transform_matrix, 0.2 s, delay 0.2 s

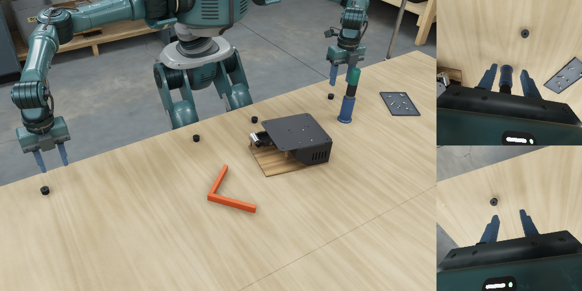R 366 -663 99, 0 1 -100, 3 100 1, 44. L 444 253 119, 1 0 -100, 21 98 0, 50. Base. Camera 1262 -699 794, -67 40 -63, 51 86 0
right matrix: -1.000 0.027 -0.001 0.366 0.027 1.000 0.009 -0.663 0.002 0.009 -1.000 0.099; gripper: 0.044
left matrix: -0.978 0.208 0.010 0.444 0.208 0.978 -0.001 0.253 -0.010 0.002 -1.000 0.119; gripper: 0.050
base: 0.000 0.000 0.000

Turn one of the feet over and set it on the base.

right matrix: -0.998 -0.055 0.005 0.351 -0.055 0.999 -0.002 -0.702 -0.005 -0.003 -1.000 0.058
left matrix: -0.978 0.208 0.010 0.444 0.208 0.978 0.000 0.253 -0.010 0.002 -1.000 0.119
